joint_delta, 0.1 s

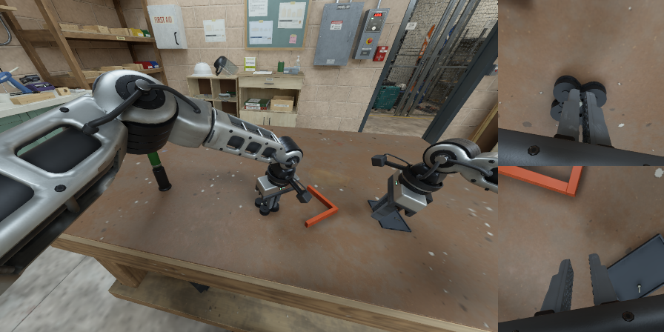R joints 79 69 -82 100 -91 77 -31, 463 -330 74, 15 16 -98, 87 -49 5, 21. L joints 105 -7 -127 69 -69 62 97, 499 -38 43, 14 8 -99, -48 88 0, 6. Torso joints 315. Base. Camera 128 7 445, 82 6 -57, 8 -100 0

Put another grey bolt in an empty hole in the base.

R508478498394498555392500 L500500500500501500499494 B500500500
